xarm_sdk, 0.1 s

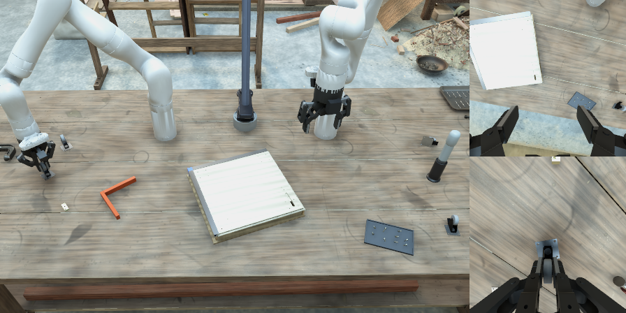R 307 -729 831, 0 0 -100, 65 -76 0, 14. L 431 202 1096, 1 -1 -100, -21 98 -1, 85. Camera 1311 -56 1812, -73 1 -69, 1 100 0
right.set_servo_cartesian([307.2, -728.8, 830.8, 179.9, -0.2, 40.6])
right.set_gripper_position(142)
left.set_servo_cartesian([431.3, 201.8, 1095.7, -179.5, 0.6, -167.7])
left.set_gripper_position(850)

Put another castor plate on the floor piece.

right.set_servo_cartesian([327.1, -685.0, 843.3, 179.8, -0.2, 44.1])
right.set_gripper_position(0)
left.set_servo_cartesian([427.3, 244.1, 1102.4, -179.3, 0.5, -157.9])
left.set_gripper_position(721)
